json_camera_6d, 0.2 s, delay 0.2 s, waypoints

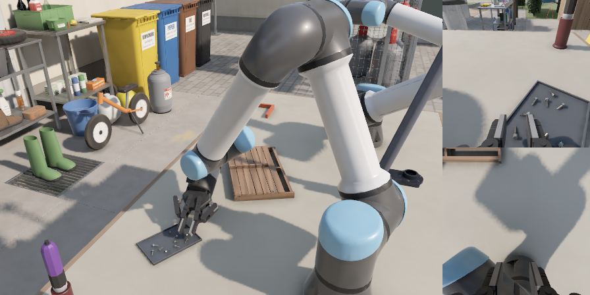R 389 -249 1375, 2 89 46, -8 -46 88, 30. L -90 208 1000, -27 81 -52, -95 -13 28, 22. Camera 1454, -2 -88 -47
{"right": {"position": [0.389, -0.249, 1.375], "rotation": [-0.997, 0.054, -0.058, -0.076, -0.462, 0.884], "gripper": 0.030}, "left": {"position": [-0.090, 0.208, 1.000], "rotation": [-0.160, -0.574, -0.803, -0.950, -0.133, 0.284], "gripper": 0.022}}

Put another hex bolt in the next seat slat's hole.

{"right": {"position": [0.389, -0.249, 1.375], "rotation": [-0.998, 0.040, -0.054, -0.066, -0.466, 0.882], "gripper": 0.030}, "left": {"position": [-0.088, 0.212, 1.002], "rotation": [-0.160, -0.570, -0.806, -0.950, -0.133, 0.283], "gripper": 0.010}}
